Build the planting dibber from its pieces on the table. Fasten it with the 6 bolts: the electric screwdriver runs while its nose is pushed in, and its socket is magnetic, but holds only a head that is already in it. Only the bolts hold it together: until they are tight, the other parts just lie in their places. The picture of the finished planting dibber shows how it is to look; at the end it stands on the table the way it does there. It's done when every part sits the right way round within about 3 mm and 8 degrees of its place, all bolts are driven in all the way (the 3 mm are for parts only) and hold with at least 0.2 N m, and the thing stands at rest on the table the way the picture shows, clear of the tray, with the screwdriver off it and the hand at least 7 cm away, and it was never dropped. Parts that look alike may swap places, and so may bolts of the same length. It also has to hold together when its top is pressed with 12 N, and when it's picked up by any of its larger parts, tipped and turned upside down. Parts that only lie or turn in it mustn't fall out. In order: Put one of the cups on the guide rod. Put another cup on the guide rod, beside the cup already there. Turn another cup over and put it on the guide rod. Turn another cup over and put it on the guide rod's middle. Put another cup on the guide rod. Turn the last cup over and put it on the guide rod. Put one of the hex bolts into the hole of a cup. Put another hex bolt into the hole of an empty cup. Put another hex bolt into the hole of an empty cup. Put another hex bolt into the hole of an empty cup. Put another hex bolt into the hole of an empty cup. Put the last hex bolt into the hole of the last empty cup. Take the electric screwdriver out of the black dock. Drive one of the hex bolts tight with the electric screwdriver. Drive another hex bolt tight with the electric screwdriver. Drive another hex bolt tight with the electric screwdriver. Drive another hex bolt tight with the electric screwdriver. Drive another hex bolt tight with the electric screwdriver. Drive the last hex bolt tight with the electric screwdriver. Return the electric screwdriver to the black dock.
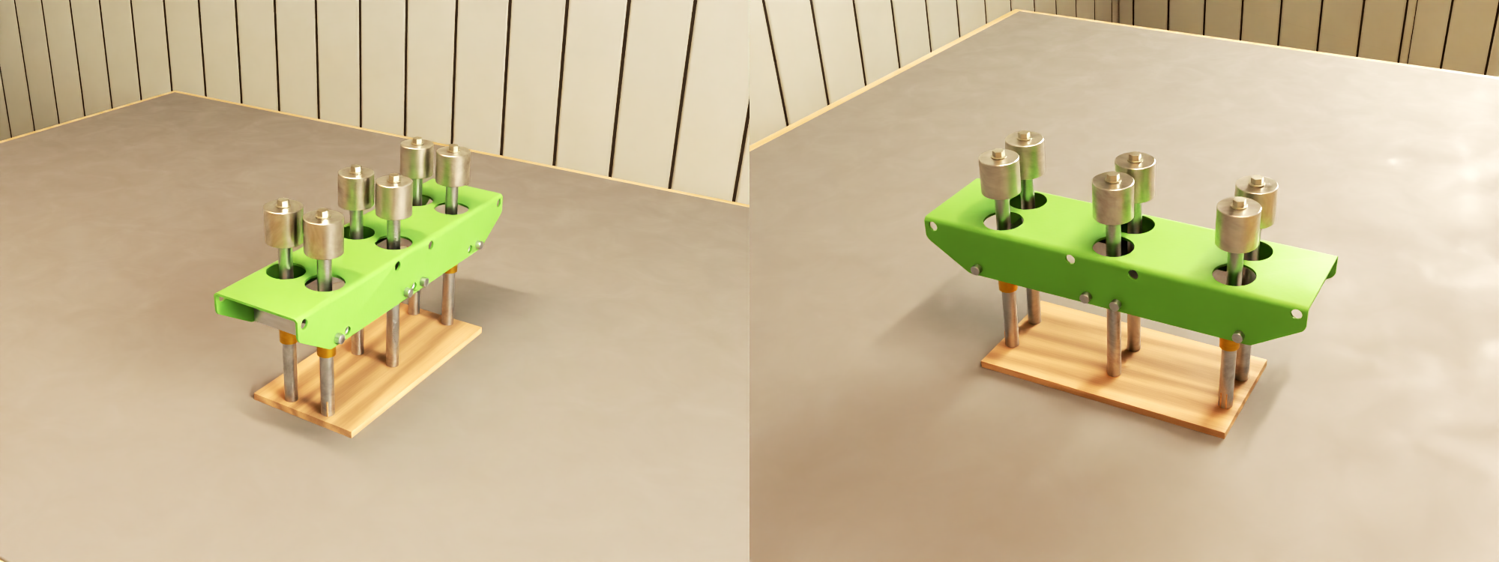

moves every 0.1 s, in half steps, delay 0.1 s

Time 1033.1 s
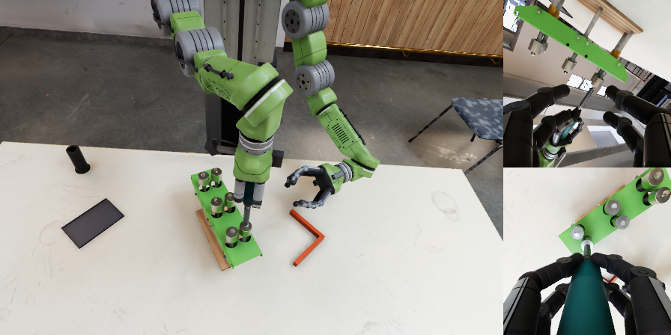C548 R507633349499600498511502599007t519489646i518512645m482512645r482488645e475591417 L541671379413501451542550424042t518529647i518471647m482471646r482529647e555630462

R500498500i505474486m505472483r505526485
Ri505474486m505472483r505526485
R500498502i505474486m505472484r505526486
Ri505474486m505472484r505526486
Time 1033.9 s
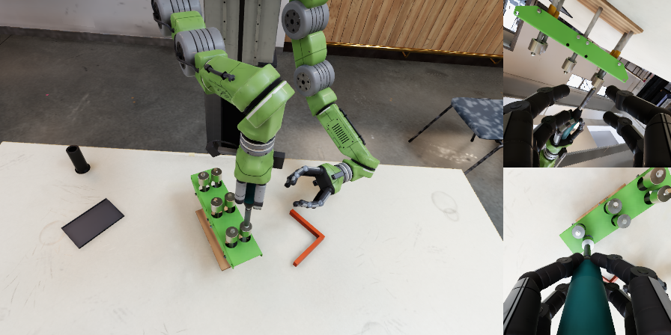C548 R507633348499600498511502599007t519489646i518512645m482512645r482488645e475590416 L542671379413501451542550424042t518529647i518471647m482471646r482529647e555630462

R494498504i505474486m505472484r505526486
Ri505474486m505472484r505526486
Ri505474486m505472484r505526486
R496498504i505474486m505472484r505526486
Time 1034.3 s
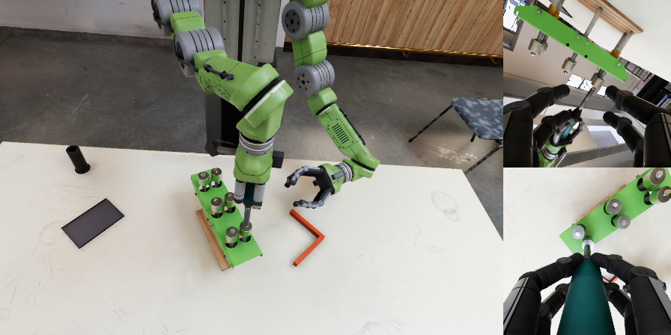C548 R507633348499600498511502599007t519489646i518512645m482512645r482488645e475591416 L542671379413501451542550424042t518529647i518471647m482471646r482529647e555630462

Ri505474486m505472484r505526486
Ri505474486m505472484r505526486
R496496502i505474486m505472484r505526486
Ri505474486m505472484r505526486
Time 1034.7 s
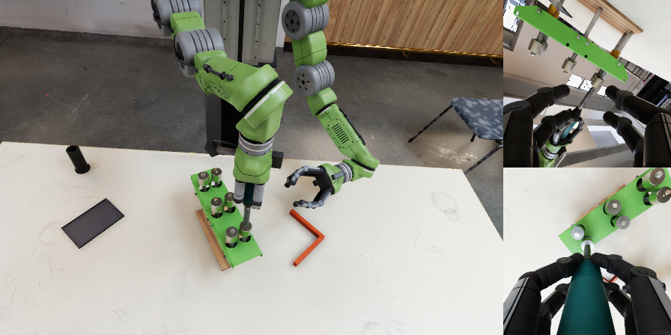C548 R507633349499600498511502599007t519489646i518512645m482512645r482488645e475591417 L542671379413501451542550424042t518529647i518471647m482471646r482529647e555630462

Ri505474486m505472484r505526486
Ri505474486m505472484r505526486
Ri505474486m505472484r505526486
Ri505474486m505472484r505526486
Ri505474486m505472484r505526486
Ri505474486m505472484r505526486
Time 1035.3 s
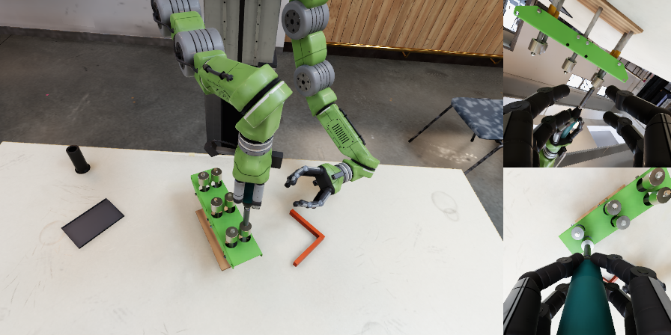C548 R507633349499600498511502599007t519489646i518512645m482512645r482488645e475591416 L542671379413501451542550424042t518529647i518471647m482471646r482529647e555630462

Ri505474486m505472484r505526486
Ri505474486m505472484r505526486
Ri505474486m505472484r505526486
Ri505474486m505472484r505526486
Ri505474486m505472484r505526486
Ri505474486m505472484r505526486
Ri505474486m505472484r505526486
Ri505474486m505472484r505526486
Ri505474486m505472484r505526486
